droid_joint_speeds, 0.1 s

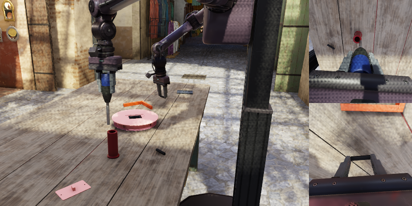R joints 60 57 -98 86 -63 -16 -113, 399 -355 827, -9 -10 -99, 78 -63 -1, 48. L joints 100 66 -111 104 -77 1 33, 447 341 1028, 0 0 -100, 100 -8 0, 37. Torso joints 860. Base. Camera 33 1216 1273, 25 -92 -30, -97 -26 1

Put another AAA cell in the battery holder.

[0.29, -0.39, -0.25, 0.15, 0.03, -0.08, -0.75, 0.62, -0.01, 0.00, 0.00, -0.01, 0.01, 0.00, 0.00, 1.00, 0.003, 0.000, 0.000, 0.00]
